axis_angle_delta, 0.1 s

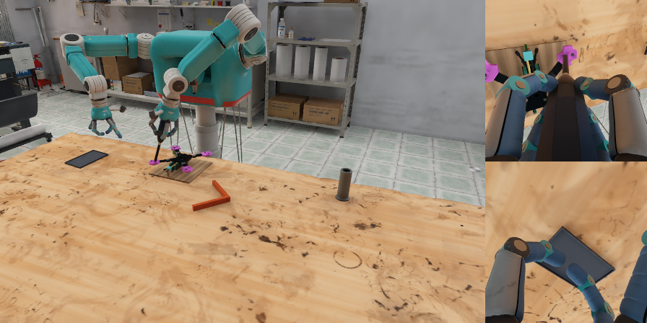R 415 -261 100, 0 0 -100, 98 -17 0, 7, tips 0 -10 111, 97 0 108, 0 10 111, -96 0 109. L 473 73 176, 0 -36 -93, 66 -70 27, 27, tips 0 20 122, 20 0 121, 0 -20 122, -20 0 122. Base. Camera 1450 790 635, -83 -34 -44, -38 93 0

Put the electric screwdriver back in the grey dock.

right position: 0.0 0.0 0.0; gripper: 0.7; thumb: 0.0 0.1 0.0; index: 0.0 0.0 0.0; middle: 0.0 -0.1 0.0; ring: 0.0 0.0 0.0
left position: -0.1 0.9 1.0; gripper: 1.2; thumb: 0.0 -2.4 -1.5; index: -3.5 -0.4 -2.5; middle: 0.1 3.6 -2.6; ring: 3.5 -0.4 -2.6
base: 0.0 0.0 0.0
